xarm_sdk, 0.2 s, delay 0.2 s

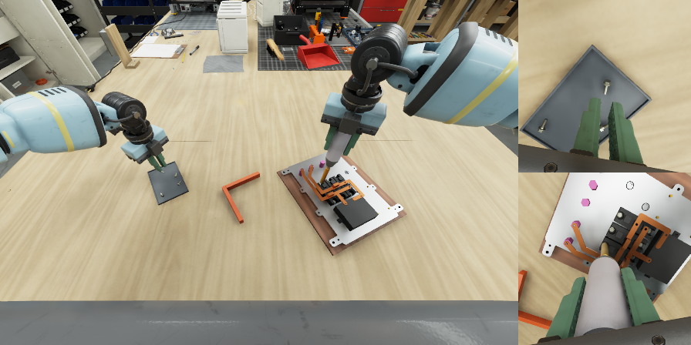R 536 -192 192, 0 0 -100, -41 -91 0, 36. L 600 321 45, -1 -1 -100, 87 -49 0, 10. Base. Head 0 52. Camera 194 0 529, 61 0 -79, 0 -100 0
right.set_servo_cartesian([536.2, -192.5, 191.7, 180.0, 0.0, -24.2])
right.set_gripper_position(277)
left.set_servo_cartesian([600.1, 321.5, 45.4, 180.0, 0.8, 60.7])
left.set_gripper_position(81)
base.move(0.0, 0.0, 0.0)
head.move(0.0, 52.1)

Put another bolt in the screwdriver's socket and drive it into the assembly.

right.set_servo_cartesian([536.1, -192.5, 193.1, 180.1, -0.1, -24.2])
right.set_gripper_position(151)
left.set_servo_cartesian([601.9, 326.1, 28.3, 180.2, -0.1, 63.3])
base.move(0.1, -0.2, 0.0)
